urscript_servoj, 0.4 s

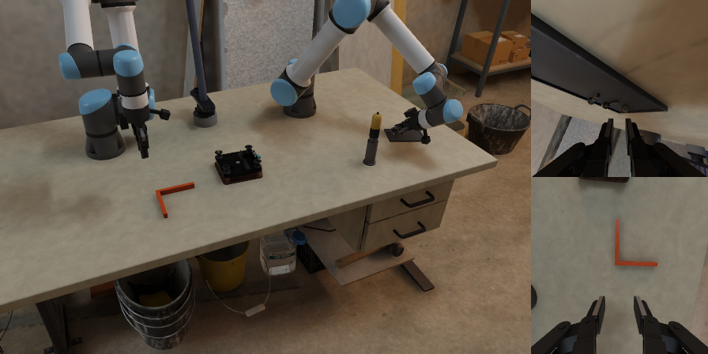R joints -6 -15 125 110 90 -96, 431 -326 961, 0 0 -100, 100 0 0, 40. L joints -40 33 97 83 115 -6, 422 678 807, -78 -11 -62, 29 -93 -21, 17. Camera 1672 -469 1715, -74 33 -59, 40 91 1
servoj([-0.1097, -0.2634, 2.1777, 1.9143, 1.5729, -1.6812]) # right
rq_move(136) # right
servoj([-0.6983, 0.5799, 1.6851, 1.4569, 2.0006, -0.1045]) # left
rq_move(205) # left

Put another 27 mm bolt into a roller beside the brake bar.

servoj([-0.7038, 0.5829, 1.6871, 1.4546, 1.9836, -0.0868]) # left
